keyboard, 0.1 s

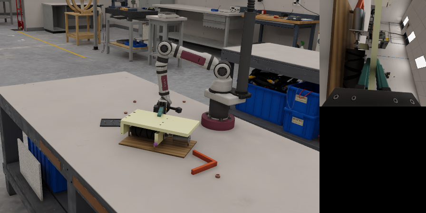R 19 599 1607, -12 0 -99, 2 -100 0, 14. Camera 699, 1 32 95, 100 -4 0

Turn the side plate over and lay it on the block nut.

> f1 x13
